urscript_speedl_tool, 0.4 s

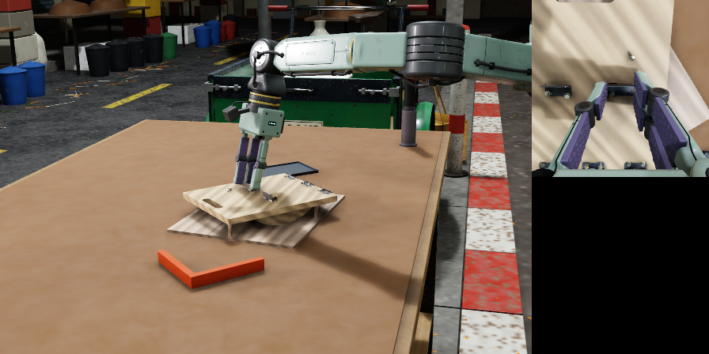R -39 418 1428, -20 97 -12, -52 0 85, 31. Base. Camera 483, -1 28 96, 100 2 0

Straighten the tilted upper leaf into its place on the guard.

speedl(in_tool([0.000, 0.000, 0.000, 0.00, 0.00, 0.00]), a=5)
rq_move(204)
set_base([0.000, 0.000, 0.000])
